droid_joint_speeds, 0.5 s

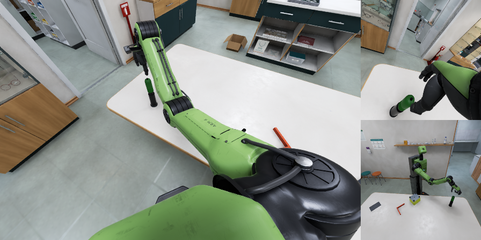R joints 58 -8 70 -89 -5, 722 -70 1042, 4 2 -100, 98 18 4, 70, tips 15 5 124, 24 89 125, 6 90 125, -10 40 66. Torso joints 692. Base. Head -22 56. Camera 121 -26 1434, 52 -21 -83, -38 -93 0

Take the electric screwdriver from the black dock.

[-0.02, 0.06, 0.04, -0.02, 0.02, 0.27, 0.000, 0.000, 0.000, 0.000, 0.000, 0.000, 0.000, 0.000, 0.000, 0.000, 0.000, 0.000, 0.000, -0.001, 0.000, -0.001, 0.00, 0.00]
